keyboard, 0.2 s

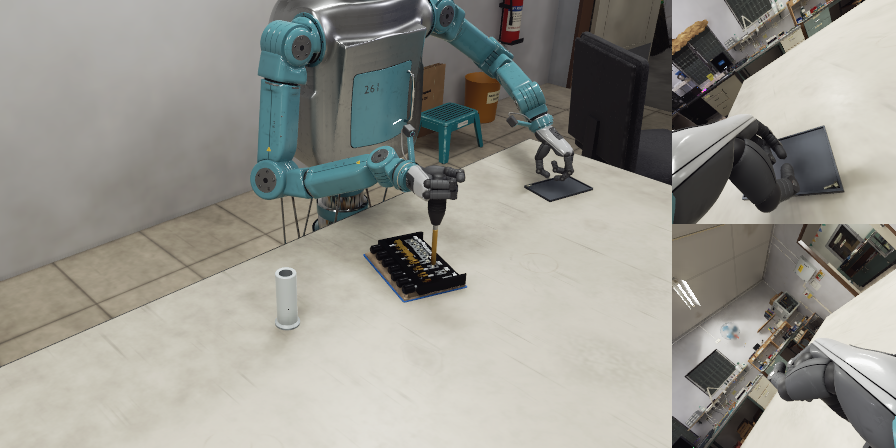R 259 606 1259, 95 -7 -31, -32 -2 -95, 0, tips 36 63 103, 20 34 72, 5 33 71. L 559 803 1703, -8 98 -16, -80 3 60, 3, tips 18 -34 106, 18 -60 108, 7 -43 74. Base. Camera 823, 0 48 88, 100 0 0

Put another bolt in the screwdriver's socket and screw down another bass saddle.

R> f3 L> x1
